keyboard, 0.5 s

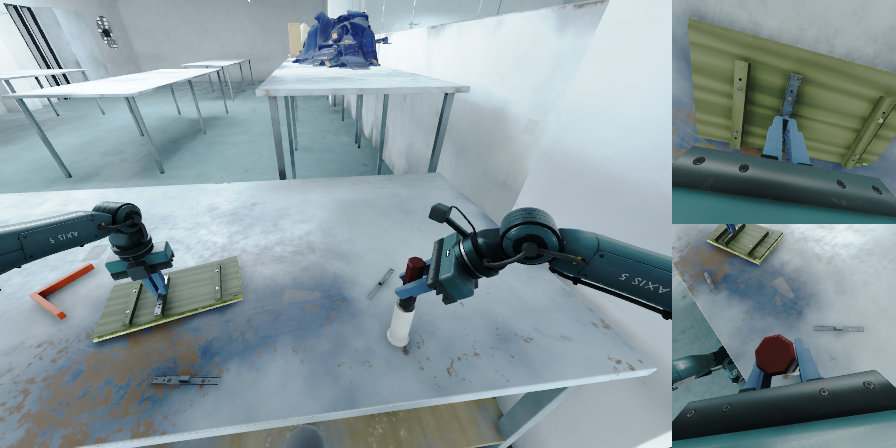R 128 361 321, -60 75 27, 40 -1 92, 30. L -431 485 416, 0 100 0, 93 0 37, 7. Base. Camera 1289, 0 57 82, 100 0 0

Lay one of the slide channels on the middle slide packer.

R> f7 w1 x29 L> x7
